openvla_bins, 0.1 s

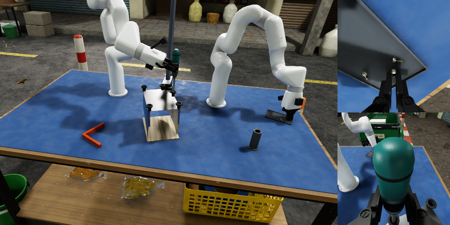R 18 -217 1048, 91 40 8, -15 52 -84, 34. L 699 21 1288, 2 94 35, 97 -10 21, 7. Camera 705, 4 -85 -53

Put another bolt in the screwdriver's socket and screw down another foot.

129 128 129 128 128 128 70 128 128 128 128 128 128 4
